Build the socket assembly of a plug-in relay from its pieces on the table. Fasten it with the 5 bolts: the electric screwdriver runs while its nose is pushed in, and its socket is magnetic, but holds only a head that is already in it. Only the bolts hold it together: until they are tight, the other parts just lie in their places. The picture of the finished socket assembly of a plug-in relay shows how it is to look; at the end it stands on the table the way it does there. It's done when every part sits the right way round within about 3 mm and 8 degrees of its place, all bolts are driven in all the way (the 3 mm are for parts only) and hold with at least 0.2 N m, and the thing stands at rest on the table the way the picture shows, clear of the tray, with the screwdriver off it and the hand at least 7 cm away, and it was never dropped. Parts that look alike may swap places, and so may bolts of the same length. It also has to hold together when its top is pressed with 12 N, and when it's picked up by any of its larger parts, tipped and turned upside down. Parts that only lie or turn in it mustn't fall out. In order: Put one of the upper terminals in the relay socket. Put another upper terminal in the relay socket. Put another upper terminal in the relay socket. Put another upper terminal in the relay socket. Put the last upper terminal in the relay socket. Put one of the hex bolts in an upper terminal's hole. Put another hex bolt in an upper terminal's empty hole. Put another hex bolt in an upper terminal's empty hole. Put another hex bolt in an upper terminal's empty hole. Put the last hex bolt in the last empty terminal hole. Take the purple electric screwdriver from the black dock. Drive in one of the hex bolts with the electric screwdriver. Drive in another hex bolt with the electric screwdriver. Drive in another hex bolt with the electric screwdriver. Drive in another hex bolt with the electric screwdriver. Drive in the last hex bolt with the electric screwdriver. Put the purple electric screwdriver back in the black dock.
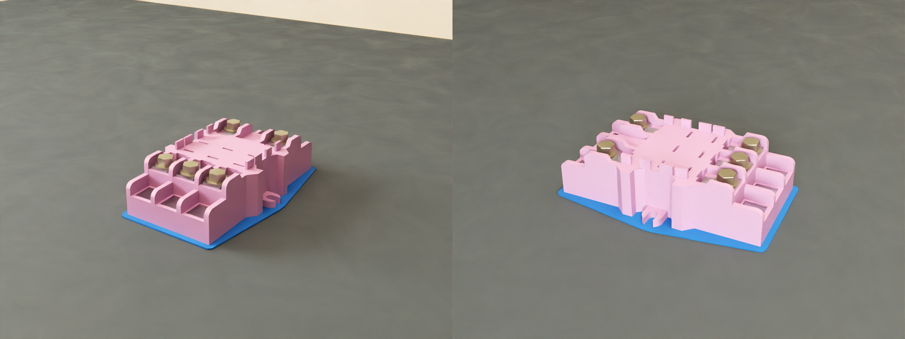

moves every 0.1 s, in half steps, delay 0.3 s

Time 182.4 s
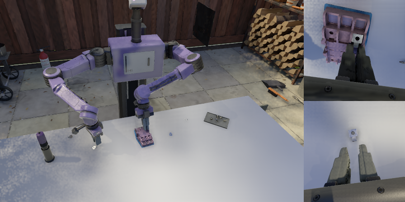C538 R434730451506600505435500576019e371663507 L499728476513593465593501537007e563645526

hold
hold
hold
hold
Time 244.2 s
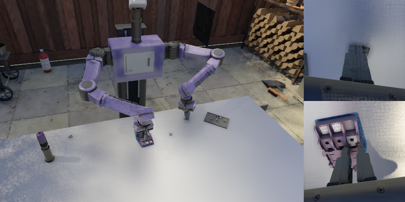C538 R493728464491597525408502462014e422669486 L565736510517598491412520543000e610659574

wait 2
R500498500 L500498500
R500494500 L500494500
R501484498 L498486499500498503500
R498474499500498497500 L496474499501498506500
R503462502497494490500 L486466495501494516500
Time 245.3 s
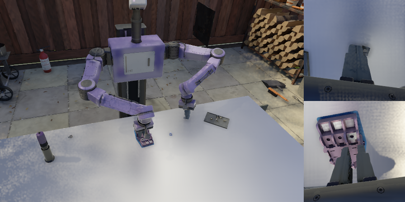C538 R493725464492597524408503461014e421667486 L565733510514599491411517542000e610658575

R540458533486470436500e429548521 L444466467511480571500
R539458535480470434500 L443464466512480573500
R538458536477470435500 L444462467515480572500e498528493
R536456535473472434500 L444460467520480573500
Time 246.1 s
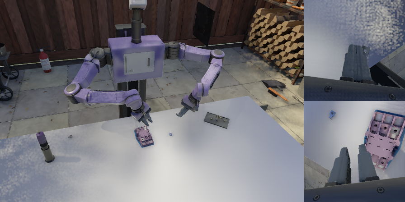C538 R504711474545588514438542433018e400679492 L548722501450586499416451521000e610662577

R532450534458484440500e452530546 L450454469529490570500
R533454533459486446500 L454454467531492572500e476550462
R532462530462490451500e470510530 L454452467531494572500
R533478523471492462500 L457454467532496570500
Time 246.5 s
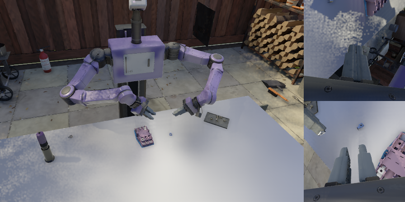C538 R509703479572570506465544417018e391687498 L539714496420560504441420506000e609667572

R532492514481496475500 L460452467533500568500
R527500508 L463456469531502564500
R520504503 L468460473529504558500
L475470481521502544500
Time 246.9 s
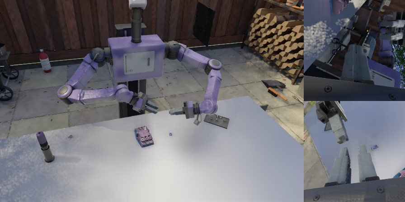C538 R514697484588547498481532407018e386690503 L532706491403523508476404488000e605675565

R506502499 L484480488515502529500
L490490493
L497496498502500507500
hold
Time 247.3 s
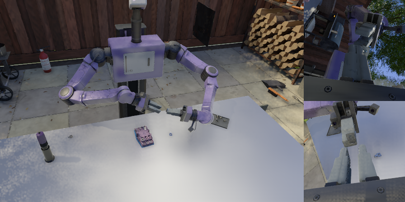C538 R518697485590543497484529406018e388692503 L527699486401489511507404472000e599683559

hold
hold
hold
hold
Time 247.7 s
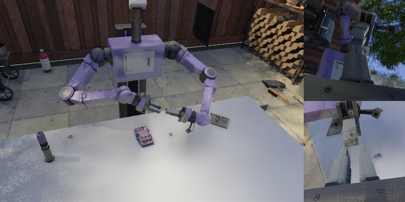C538 R518697485590543497484529406018e388692503 L526698485402482511514406469000e597684557

hold
hold
hold
hold
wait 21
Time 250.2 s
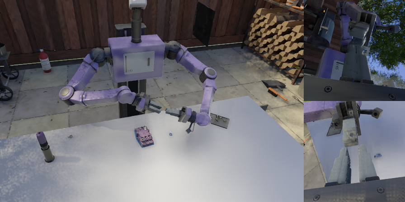C538 R518697485590543497484529406018e388692503 L526698485402482511514406469000e597684557

hold
hold
hold
hold
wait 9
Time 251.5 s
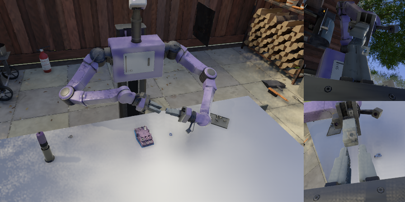C538 R518697485590543497484529406018e388692503 L526698485402482511514406469000e597684557

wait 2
R506502499
R513504500498500499500
R521508499500500497500
R526510499
R526512499
R520510500
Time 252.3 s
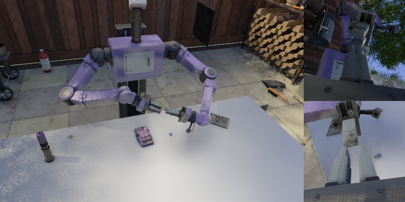C538 R519697485590542497484529406018e389692503 L526698485402482511514406469000e597684557

R514506498
R510502500
hold
hold
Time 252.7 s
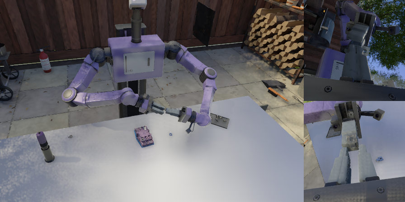C538 R523699485591542497484529406018e392694502 L526698485402482511514406469000e597684557

hold
R500500500500500500482
hold
hold
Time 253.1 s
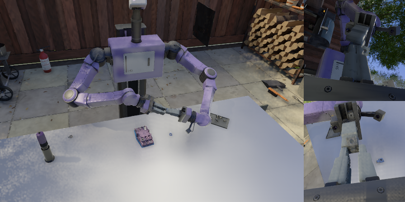C538 R524699485591541497484529406018e393694502 L526698485402482511514406469000e597684557

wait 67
L500500500500500500514
L500500500500500500511
hold
hold
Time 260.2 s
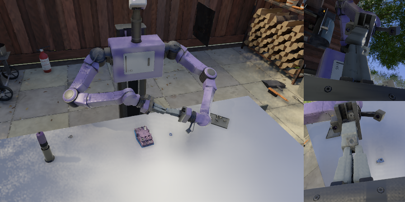C538 R524699485591541497484529406007e393694502 L526698485402482511514406469000e597684557

R499500502
L503500500
L507502500
L518504499
L531506499500500497500
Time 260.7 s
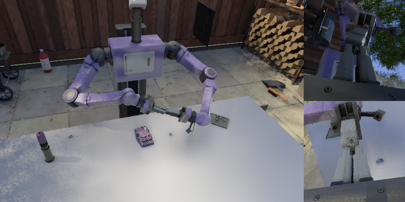C538 R524699485591542497484529406007e393694502 L526698485402482511514406469011e597684557

R498502499503500502500 L542508502499500489500
R495504496507500508500 L548510507497500478509
R489512491518500516500 L549508515496500459500
R481518488526500528500 L547508524494500445500
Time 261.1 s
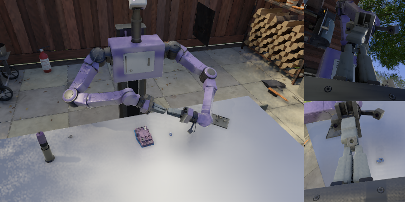C538 R524699485591541497484529406007e393694502 L529699485402483511513406469011e597684558

R475526483538502539500e519462472 L544506531493500434500
R467530480545502550500 L545506537492500428500
R466532479549504555500 L546506538493502424500
R464530478547508557500 L548506539493502424500
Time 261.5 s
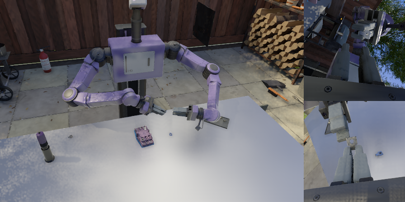C538 R522701483586550502481537409007e394692500 L536700488401505511492404472020e602678561

R463530476545510560500e548448464 L549506538491500423500
R461528475542512560500 L549504538491500423500
R461528475538514562500 L550502536491500423500
R461526475534516564500 L550500536493502424500
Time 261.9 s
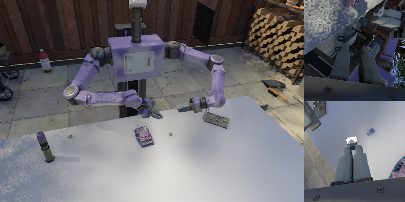C538 R517707480569571516465552422007e398684494 L544702494411545510454415476020e607667569

R459528474532516567500 L553500536493502424500
R458528476529518568500 L556500535493500424500
R459526474524518567500 L559496535493500424500
R459524474520520569500e585454492 L556494535492500425500e500472513
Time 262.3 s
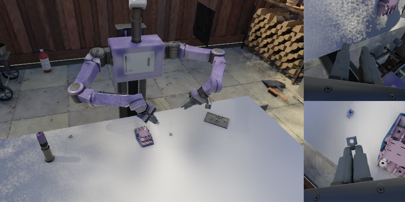C538 R511712476543586529441551437007e407675489 L552702500439579506422441479020e610658575

R459522474516520571500 L551492532494500432500
R461522475513518568500 L541492526494500442500
R467524477508516562500 L529496518497500458500
R472526481507512550500 L516496512499502474500
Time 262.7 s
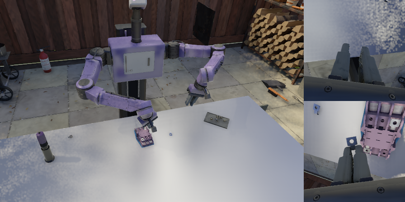C538 R504716471512591540419532452007e419666486 L562702506476597502405477481020e611652579

R481528485503508535500
R489526491501504521500
R495522496
R497514500
